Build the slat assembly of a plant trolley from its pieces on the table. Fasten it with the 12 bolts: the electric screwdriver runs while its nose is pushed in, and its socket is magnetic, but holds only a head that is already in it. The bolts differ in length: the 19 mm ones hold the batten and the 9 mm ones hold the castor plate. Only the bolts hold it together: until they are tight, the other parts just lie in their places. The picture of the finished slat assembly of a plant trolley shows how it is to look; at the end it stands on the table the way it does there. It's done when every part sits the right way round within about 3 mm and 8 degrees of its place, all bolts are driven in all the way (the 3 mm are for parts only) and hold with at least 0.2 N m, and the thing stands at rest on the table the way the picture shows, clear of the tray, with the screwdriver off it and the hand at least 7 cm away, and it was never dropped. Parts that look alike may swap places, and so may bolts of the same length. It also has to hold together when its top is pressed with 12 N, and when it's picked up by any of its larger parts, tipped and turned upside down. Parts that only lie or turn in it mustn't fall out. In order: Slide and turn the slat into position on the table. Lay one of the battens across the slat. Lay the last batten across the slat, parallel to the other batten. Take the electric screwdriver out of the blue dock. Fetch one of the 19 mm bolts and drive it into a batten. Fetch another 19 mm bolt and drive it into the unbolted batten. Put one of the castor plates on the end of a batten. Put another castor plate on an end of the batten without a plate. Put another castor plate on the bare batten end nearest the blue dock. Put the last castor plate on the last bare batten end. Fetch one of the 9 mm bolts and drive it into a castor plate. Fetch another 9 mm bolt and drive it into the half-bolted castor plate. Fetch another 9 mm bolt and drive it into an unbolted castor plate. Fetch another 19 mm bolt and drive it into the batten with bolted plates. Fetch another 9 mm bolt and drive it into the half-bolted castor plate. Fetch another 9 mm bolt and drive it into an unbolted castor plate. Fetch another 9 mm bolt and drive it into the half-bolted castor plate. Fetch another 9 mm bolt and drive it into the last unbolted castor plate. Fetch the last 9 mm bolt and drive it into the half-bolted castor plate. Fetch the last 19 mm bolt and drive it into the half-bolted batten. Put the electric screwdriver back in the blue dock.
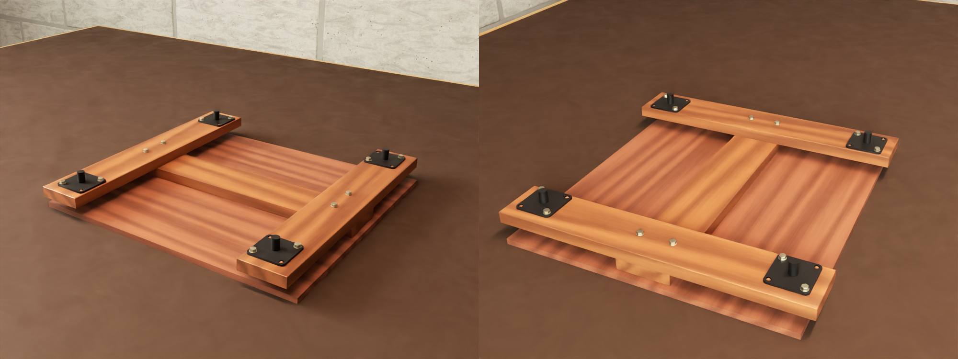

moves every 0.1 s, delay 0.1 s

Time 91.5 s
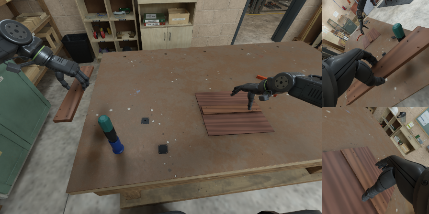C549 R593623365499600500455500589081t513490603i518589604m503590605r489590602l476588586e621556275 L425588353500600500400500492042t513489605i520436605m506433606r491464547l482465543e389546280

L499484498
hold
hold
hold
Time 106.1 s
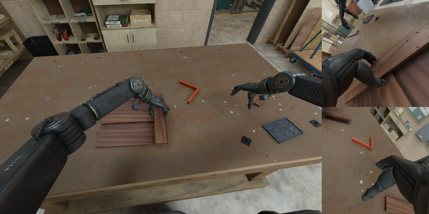C549 R593623365499600500455500589081t513490603i518589604m503590605r489590602l476588586e620556275 L499641360501600500400501494052t513494605i520428606m505428605r491466551l482466546e435584299

Lt500501500m500499500r500500504l500501503
Lt500503500i500497500m500498500l500501502
L500498498t500506500i500494500m500495500
L500496498
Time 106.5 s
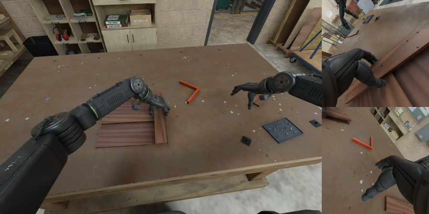C549 R593623365499600500455500589081t513490603i518589604m503590605r489590602l476588586e620556275 L499640360501600500400501494056t513495605i520426606m505426605r491466555l482467550e435584299

L500495498m500496500
L499494499
L499489499
L499483500
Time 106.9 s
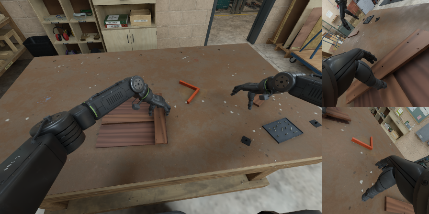C549 R593623365499600500455500589081t513490603i518589604m503590605r489590602l476588586e620556275 L499639360501600500400501494065t513500605i520422606m505422605r491466556l482467550e435584300

L498477508
L496475516
L496478520
L496484518
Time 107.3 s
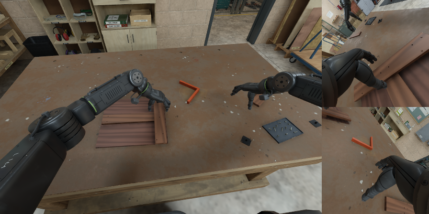C549 R593623365499600500455500589081t513490603i518589604m503590605r489590602l476588586e621556275 L499633363501600500400501494066t513500605i520422606m505421605r491466556l482467550e435581301

L497490512
hold
hold
L499498500
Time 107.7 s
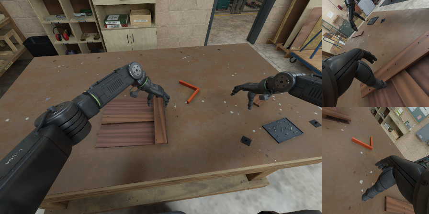C549 R593623365499600500455500589081t513490603i518589604m503590605r489590602l476588586e620556275 L498630367501600500400501494066t513500605i520422606m505421605r491466556l482467550e440578303

hold
hold
hold
hold
hold
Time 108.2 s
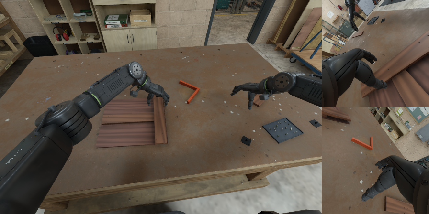C549 R593623365499600500455500589081t513490603i518589604m503590605r489590602l476588586e620556275 L498630367501600500400501494066t513500605i520422606m505421605r491466556l482467550e441577303

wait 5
L500501495t500503500i500497500m500497500
L501504488
L503508482
L504512478500501500500
L504516479
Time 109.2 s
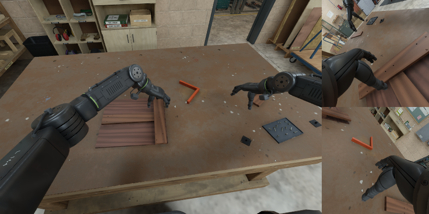C549 R593623365499600500455500589081t513490603i518589604m503590605r489590602l476588586e620556275 L499631364500600500400500494071t513503605i520419606m505419605r491466556l482467550e438579302

L503518484
L502519490500500500500
L500519495
L500516497e506504499
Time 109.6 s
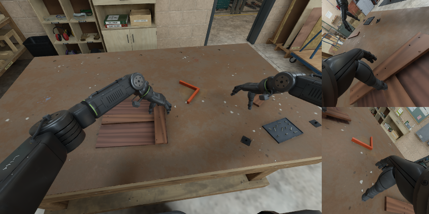C549 R593623365499600500455500589081t513490603i518589604m503590605r489590602l476588586e620556275 L500637360500600500400500495071t513503605i520419606m505419605r491466556l482467550e435583300

L499511498
L499505498
hold
hold
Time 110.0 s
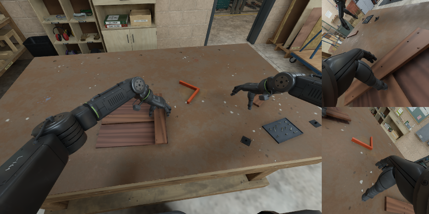C549 R593623365499600500455500589081t513490603i518589604m503590605r489590602l476588586e620556275 L500641360500600500400500495071t513503605i520419606m505419605r491466556l482467550e436585300

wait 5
Lt500498500i500502500m500503500
Lt500496500i500504500m500505500
Lt500496500m500505500
Lt500496500i500503500m500505500
Lt500496500i500504500m500505500
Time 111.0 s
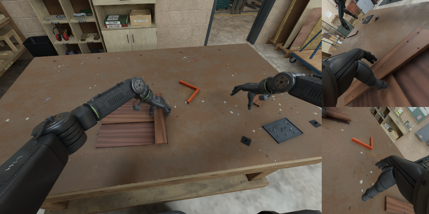C549 R593623365499600500455500589081t513490603i518589604m503590605r489590602l476588586e620556275 L500641360500600500400500495064t513500605i520422606m505423605r491466556l482467550e436585300

Lt500496500m500505500
Lt500496500i500503500m500505500
Lt500496500i500504500m500505500
Lt500496500m500505500
